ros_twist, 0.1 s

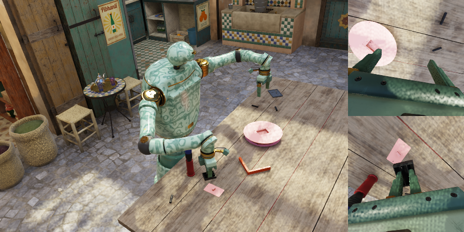R 527 -338 148, 0 0 -100, 78 -63 0, 15. L 454 399 235, 0 0 -100, 0 100 0, 110. Base. Camera 1156 -1188 1173, -58 61 -54, 77 63 -11

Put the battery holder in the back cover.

right_twist: {linear: {x: 0.023, y: 0.210, z: -0.002}, angular: {x: 0.05, y: 0.03, z: 0.06}}
right_gripper: {position: 0.008}
left_twist: {linear: {x: 0.000, y: 0.000, z: 0.000}, angular: {x: 0.00, y: 0.00, z: 0.00}}
left_gripper: {position: 0.110}
cmd_vel: {linear: {x: 0.000, y: 0.000}, angular: {z: 0.00}}
